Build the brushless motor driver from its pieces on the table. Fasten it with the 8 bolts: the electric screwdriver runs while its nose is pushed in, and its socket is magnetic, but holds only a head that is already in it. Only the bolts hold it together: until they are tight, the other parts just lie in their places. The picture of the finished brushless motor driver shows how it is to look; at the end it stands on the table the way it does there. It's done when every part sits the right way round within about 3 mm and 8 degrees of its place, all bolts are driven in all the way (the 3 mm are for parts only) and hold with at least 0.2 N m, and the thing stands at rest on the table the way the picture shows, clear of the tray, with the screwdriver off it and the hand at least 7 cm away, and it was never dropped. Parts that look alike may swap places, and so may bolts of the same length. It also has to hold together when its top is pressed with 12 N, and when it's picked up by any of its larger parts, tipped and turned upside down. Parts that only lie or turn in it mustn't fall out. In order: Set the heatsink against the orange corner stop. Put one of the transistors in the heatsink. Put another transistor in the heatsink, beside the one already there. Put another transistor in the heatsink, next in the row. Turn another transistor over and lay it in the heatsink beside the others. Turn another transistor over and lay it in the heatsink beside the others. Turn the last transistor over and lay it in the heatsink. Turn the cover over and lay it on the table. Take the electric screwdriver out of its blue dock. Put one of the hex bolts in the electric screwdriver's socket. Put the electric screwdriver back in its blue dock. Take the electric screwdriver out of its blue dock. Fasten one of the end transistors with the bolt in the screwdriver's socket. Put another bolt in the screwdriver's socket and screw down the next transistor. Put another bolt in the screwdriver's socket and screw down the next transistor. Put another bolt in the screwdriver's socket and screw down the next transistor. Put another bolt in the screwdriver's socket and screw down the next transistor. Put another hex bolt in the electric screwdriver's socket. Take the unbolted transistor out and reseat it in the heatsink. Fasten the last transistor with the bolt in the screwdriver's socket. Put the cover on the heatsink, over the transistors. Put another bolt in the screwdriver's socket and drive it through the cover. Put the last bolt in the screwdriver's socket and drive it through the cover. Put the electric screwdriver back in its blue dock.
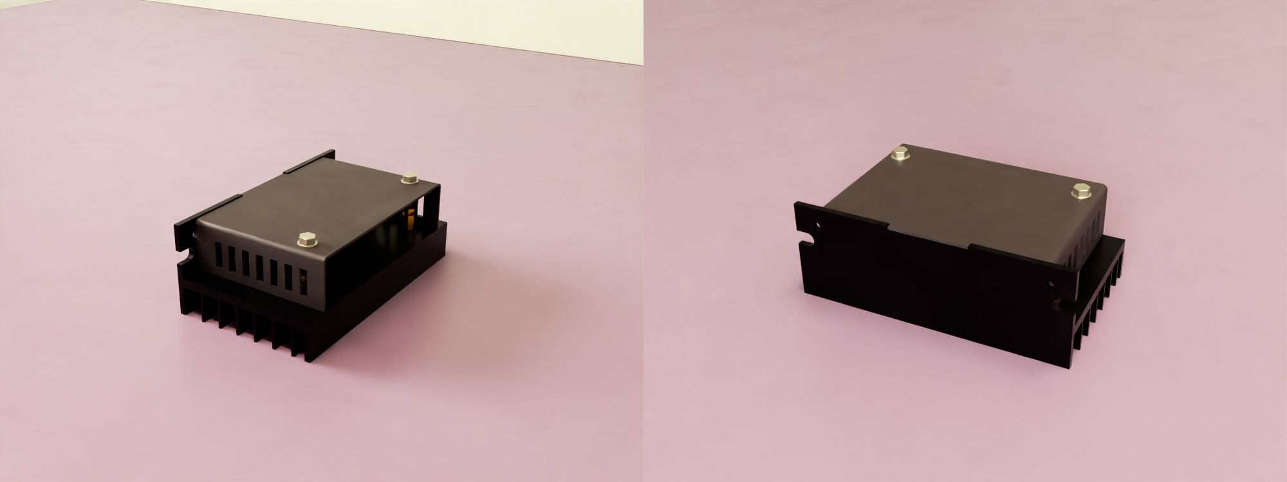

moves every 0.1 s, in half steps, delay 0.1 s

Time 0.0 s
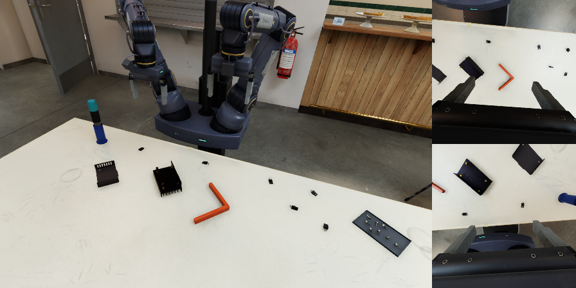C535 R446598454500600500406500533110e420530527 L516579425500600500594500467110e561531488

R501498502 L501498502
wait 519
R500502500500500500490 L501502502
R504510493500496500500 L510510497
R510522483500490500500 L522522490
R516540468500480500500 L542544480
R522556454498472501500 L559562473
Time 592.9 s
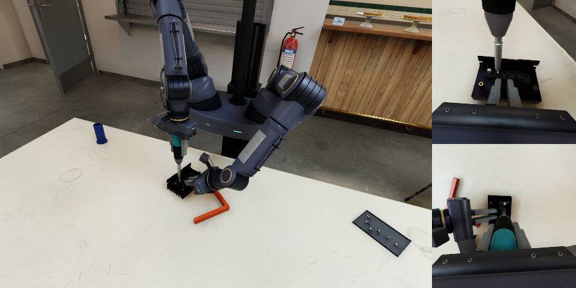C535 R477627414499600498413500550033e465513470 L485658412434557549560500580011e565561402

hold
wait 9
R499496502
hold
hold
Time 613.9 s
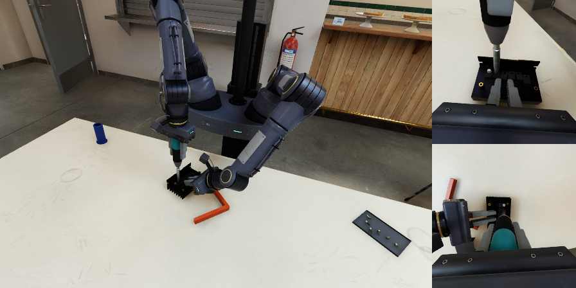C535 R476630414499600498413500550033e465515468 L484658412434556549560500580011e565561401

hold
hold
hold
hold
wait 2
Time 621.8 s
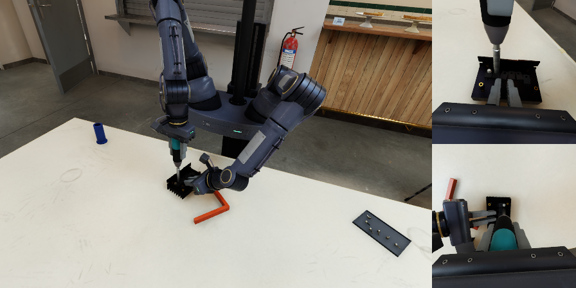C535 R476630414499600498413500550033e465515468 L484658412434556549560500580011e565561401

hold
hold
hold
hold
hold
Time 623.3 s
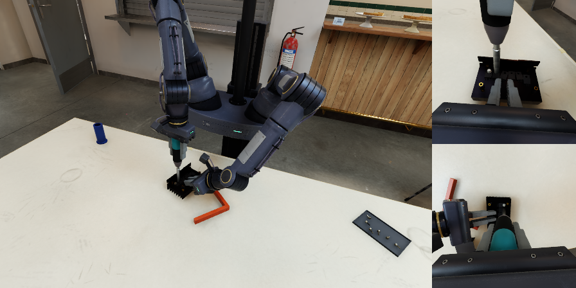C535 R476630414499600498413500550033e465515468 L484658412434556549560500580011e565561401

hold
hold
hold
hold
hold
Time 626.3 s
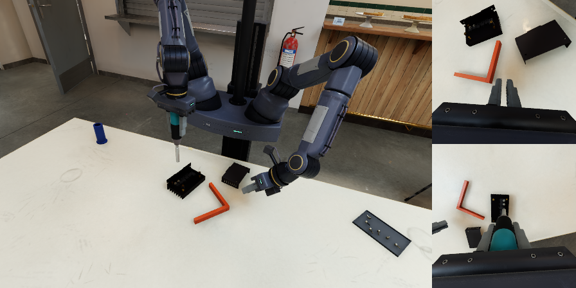C535 R476606414499600498413500550033e463507481 L536649394442577528574534558009e595539413

L609502475467520493500
L613504472466520491500
L613506472466522491500
L610504471468522490500
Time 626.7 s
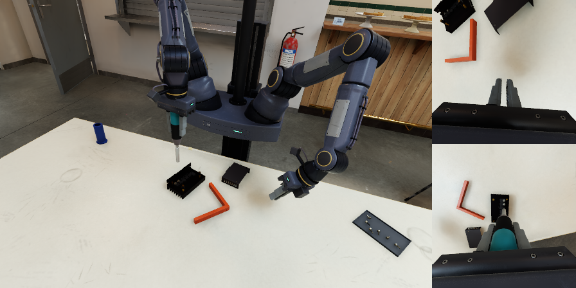C535 R476606414499600498413500550033e463507481 L561650387450586514583543535009e605535419

L612502469470522488500
L612500469470522488500
L612502470469522486500
L610504469471522485500
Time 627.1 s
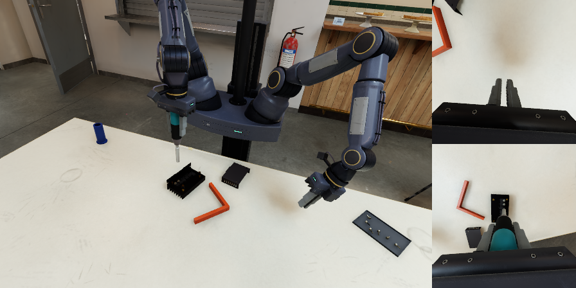C535 R476606414499600498413500550033e463507481 L585651380458591502590541511009e614533425

L608502470471522485500
L608500470472524483500
L610498471472524481500
L606498472474522482500
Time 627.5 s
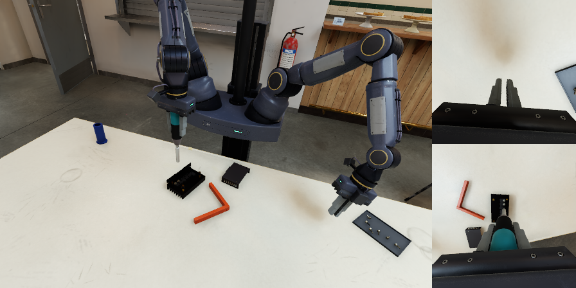C535 R476606414499600498413500550033e463507481 L608651374468594489594530487009e622535429

L609498475474522480500
L611500475475524478500
L603500475478524479500
L592506478480522481500
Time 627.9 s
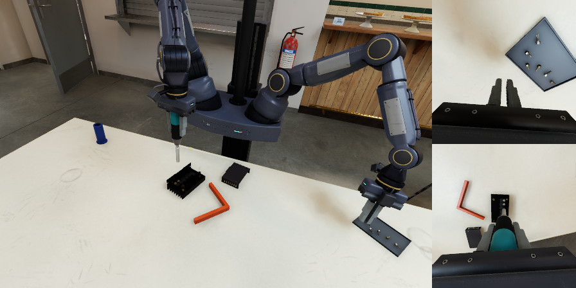C535 R476606414499600498413500550033e463507481 L629651368477595478594515469009e629538433

L576510483482518482500
L547512491488510489500
L522510498
L506504500
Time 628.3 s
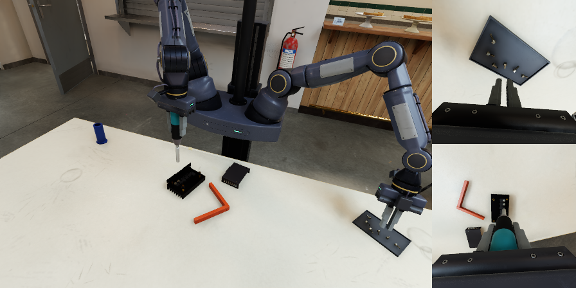C535 R476606414499600498413500550033e463507481 L645654364485594469590500456009e635543436

hold
hold
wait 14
L499500502498502501505
L497504503495506504500
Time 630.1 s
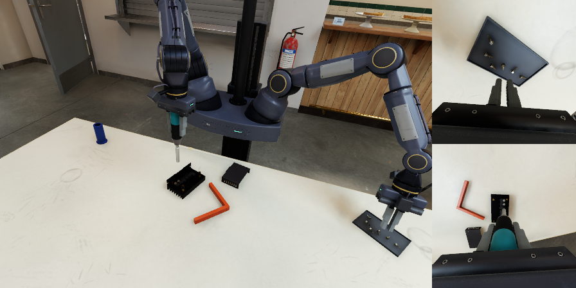C535 R476606414499600498413500550033e463507481 L646654364485594469590500457009e635544435

L495512505491514507500
L495520505486522508500
L495524504484522509497
L497524505487516506500
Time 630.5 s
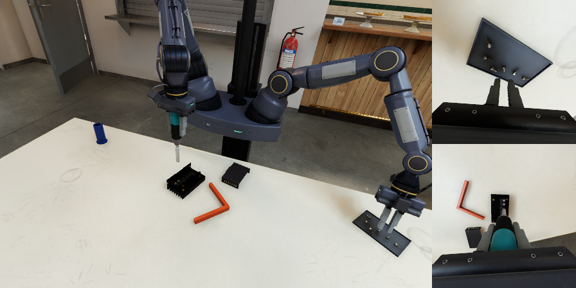C535 R476606414499600498413500550033e463507481 L645657365478591465586501448014e640548439

L499518502493510504500
L499512502
L498506501
hold
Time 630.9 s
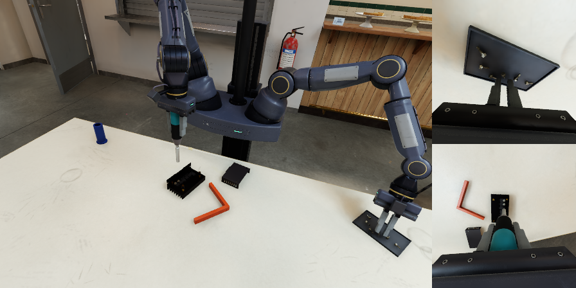C535 R476606414499600498413500550033e463507481 L645662365472588462581500441011e645555441

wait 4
L499498502
L499502502
L499506502
L501508502
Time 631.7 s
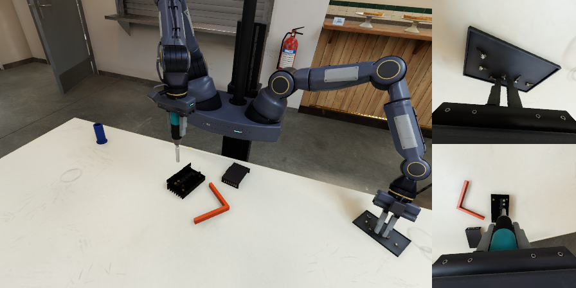C535 R476606414499600498413500550033e463507481 L644662365472588462581500441011e645555441

L501506502
hold
L499498502
hold
hold
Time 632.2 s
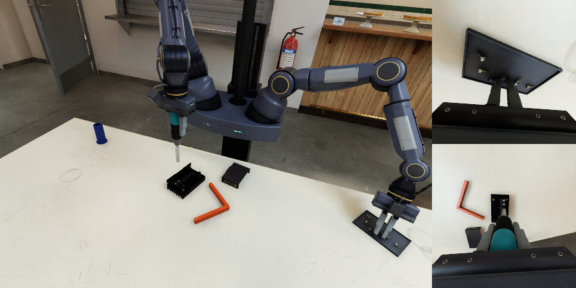C535 R476606414499600498413500550033e463507481 L645664365472588462581500441011e645556441

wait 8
L501498502500500500489
hold
hold
hold
L499498502
hold
L499494502
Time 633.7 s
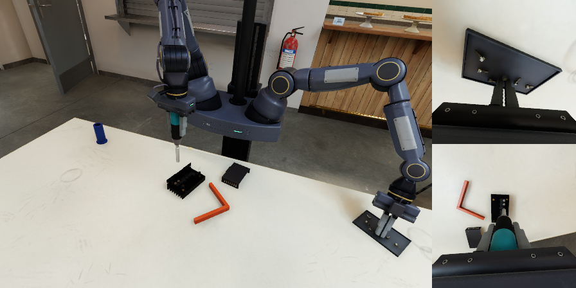C535 R476606414499600498413500550033e463507481 L645664365472588462581500441003e645556441

L499486502
L501476502
L501464502
L499460502
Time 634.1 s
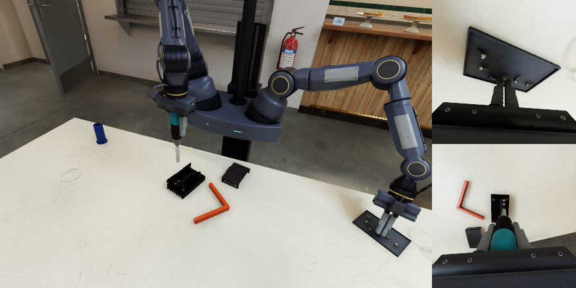C535 R476606414499600498413500550033e463507481 L645661365472588462581500441003e645555441

L499464502
L499476502
hold
hold
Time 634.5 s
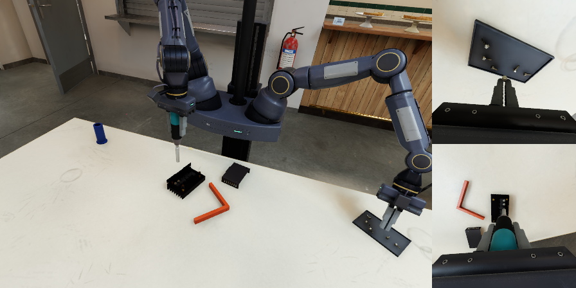C535 R476606414499600498413500550033e463507481 L645655365472588462581500441003e644550443

hold
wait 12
L497496503
L487494506501498502500
L469490509505494505500
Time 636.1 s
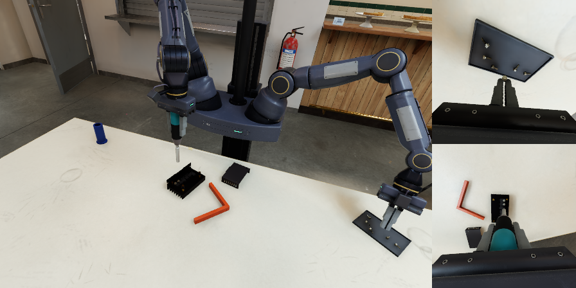C535 R476606414499600498413500550033e463507481 L645655365472588462581500441003e644550443

L441488512516486512500
L418488517524478518500
L402492521529474521500
L395494525531474522500
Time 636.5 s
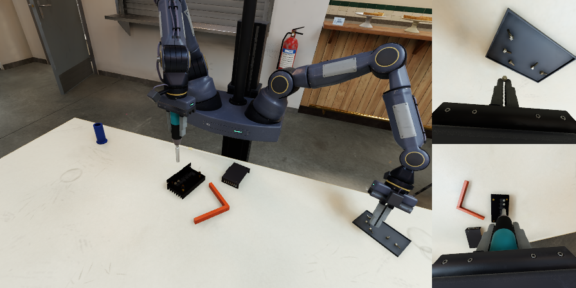C535 R476606414499600498413500550033e463507481 L634653367468589468586512450003e639545440

L389496527533474522500
L389496527535474519500
L387494528536472517500
L393492526535472515500
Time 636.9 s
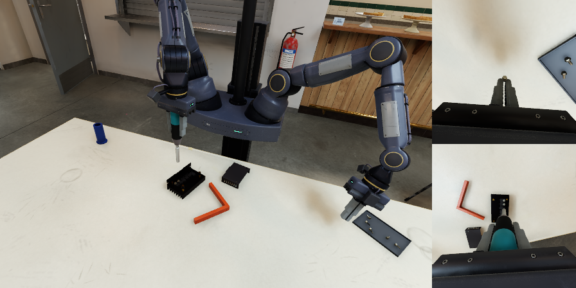C535 R476606414499600498413500550033e463507481 L614653371461590480590533470003e631540433

L390490529535474515500
L392492528537474512500
L392492528536474511500
L393492526538474510500
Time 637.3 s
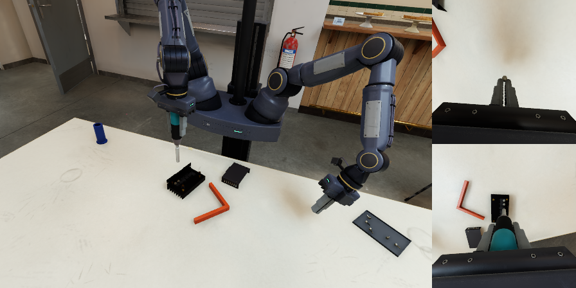C535 R476606414499600498413500550033e463507481 L589651377453588497588547502003e621537427

L393492526538474508500
L393494526539474506500
L394492528539476506500
L392490528541476505500
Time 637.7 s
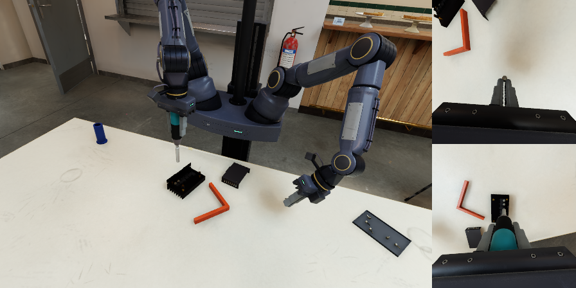C535 R476606414499600498413500550033e463507481 L566650382447584511582547531003e610537420

L391490527540478503500
L389490527540478501500
L393490526539478499500
L393488526541478497500
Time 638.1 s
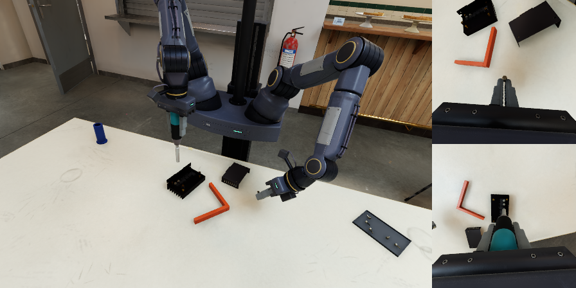C535 R476606414499600498413500550033e463507481 L543649388443578526574536557003e598539413

L393486526543480496500
R504496501500498500500 L394486528543480496500
R515496496500492500500 L402490528538482495500
R534496488500482500500 L411494531532486495500
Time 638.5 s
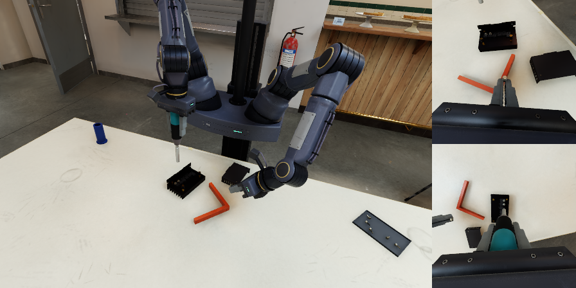C535 R476606414499600498413500549033e463507481 L521646393440569540565513575003e585543408

R556496478500468500500 L425496536518492497500
R574496469500458500500 L439498536
R587496463498454501500 L458496528
R582498466498458501500 L476498517
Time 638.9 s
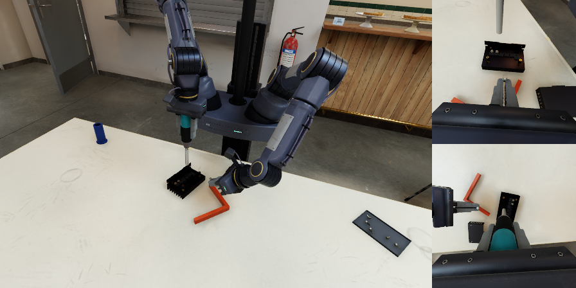C535 R487606409500600498405500531033e466509476 L505646400439564546560500580003e575546406

R564498476499468498500 L490498509
R537498485499480498500
R517498495 L499498502
L499498502
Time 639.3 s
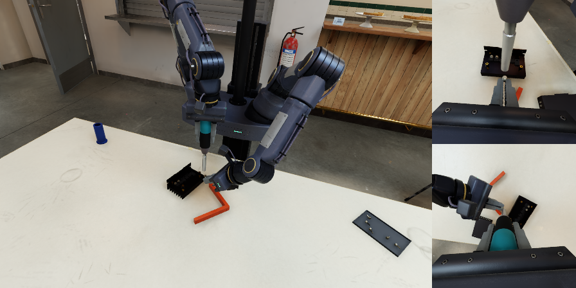C535 R500606403500600498400500507033e471513469 L502646402438564546560500580003e573545407

R499496502
hold
hold
hold
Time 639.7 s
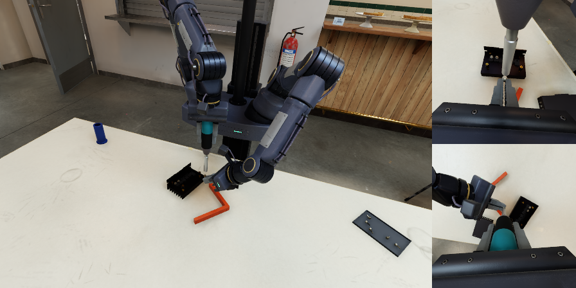C535 R501606403500600498400501506033e472513469 L501646402438564546560500580003e573545407

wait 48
R501500502
R500504500
R498510501500502500500
R497516503500504500500
R499516504500504500500
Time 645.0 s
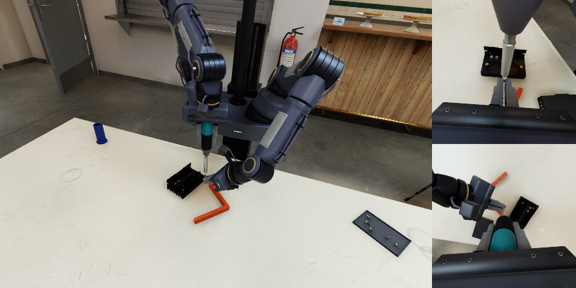C535 R501607403500600498400501507033e472513468 L502646402438564546560500580003e573545407

R499512502
L501498502
R501500502
hold
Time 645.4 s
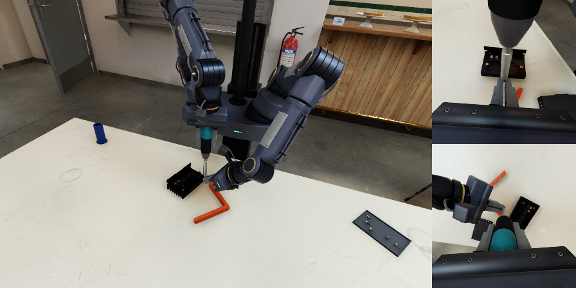C535 R500611403500600498400500509033e472514467 L502646402438564546560500580003e573545407

hold
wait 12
R499498504
hold
R499498504
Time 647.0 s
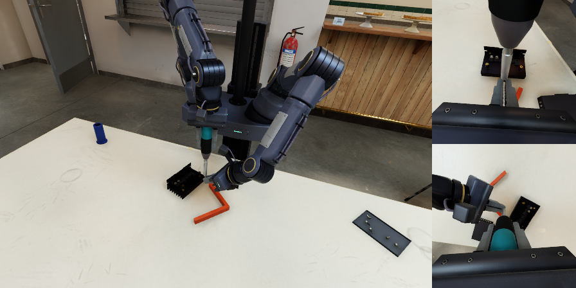C535 R501611403500600498400501509033e472514467 L502645402438564546560500580003e573545407

hold
R501500502
R501500502
hold
R499498502
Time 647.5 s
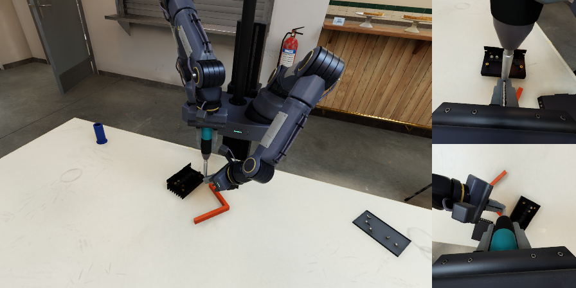C535 R501611403500600498400501509033e472514467 L502646402438564545560500580003e573545407

hold
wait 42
L501500502500500500514
L499500502500500500508
hold
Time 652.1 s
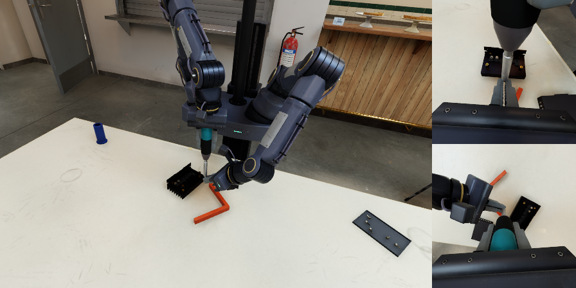C535 R501612403501600498400501509033e472514467 L502645402438564546560500580003e574545407

hold
hold
hold
hold
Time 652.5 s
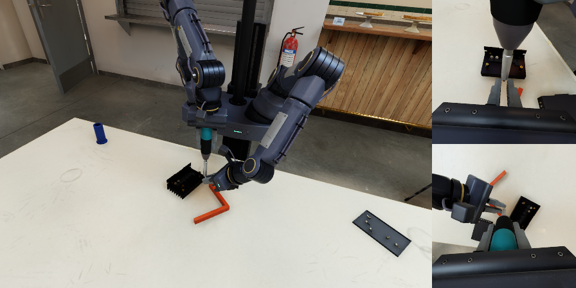C535 R500611403500600498400501509033e472514467 L501646402438564546560500580011e573545407

hold
hold
R499494504
R495490505
R481486514500510500500
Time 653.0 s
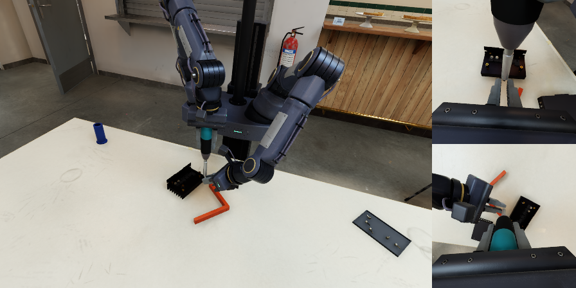C535 R500611403500600498400501509033e472514467 L501646402438564546560500580011e573545407

R460486526500522500500
R437494541500536500500 L494498508
R422504553500546500500 L485498513501500502500
R422518553500546500500 L467496524503500503500
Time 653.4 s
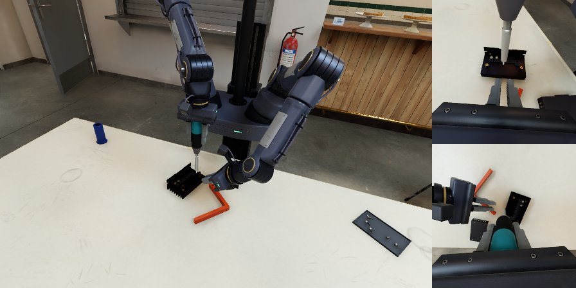C535 R493610408500600498403500523033e469511472 L501646402438564546560500580011e573545407

R431534544501540502500 L450494535506500507500
R454548530501526502500 L444500543507500509500
R480556516 L453512538504500507500
R496550507500502500500 L464530529502500506500
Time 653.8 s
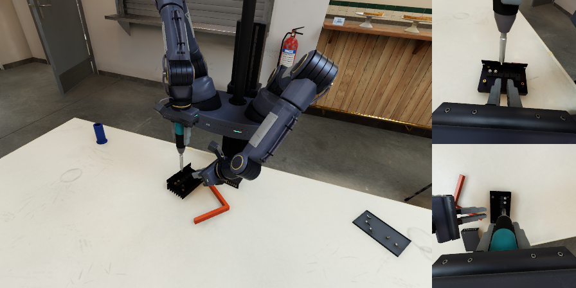C535 R479618417499600498413500550033e465509477 L491646409435559548560500580011e570548406

R501534502 L476544519
R501516502 L485550513
R501506502 L492542508
L498532507
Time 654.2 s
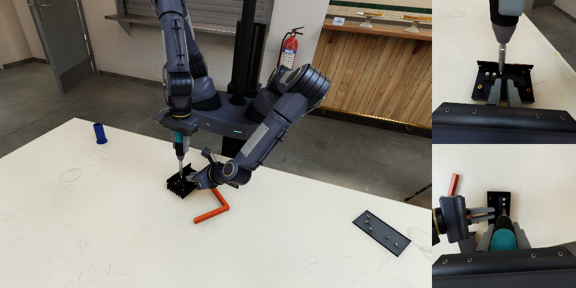C535 R478625417499600498413500550033e465511473 L486655413434558549560500580011e566556403

L499522504
L500512500
L498506501
hold
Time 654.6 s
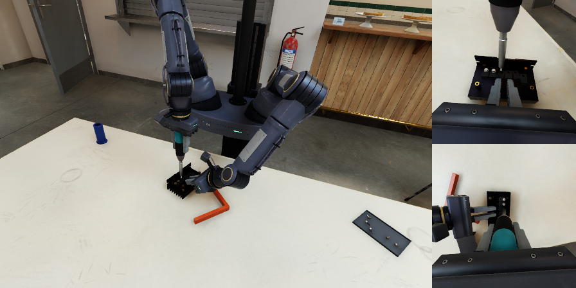C535 R478625417499600498413500550033e465512473 L486658413434557549560501580011e566560402

hold
L502504501
hold
hold
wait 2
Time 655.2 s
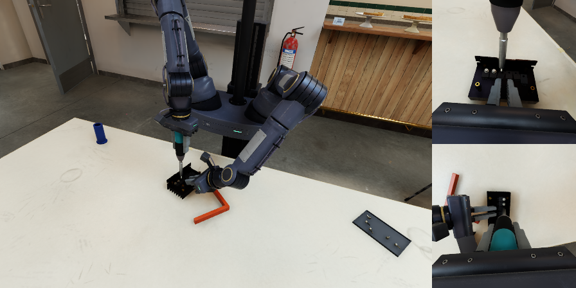C535 R478625417499600498413500550033e465512472 L485658413434557549560501580011e565560402

hold
hold
hold
hold
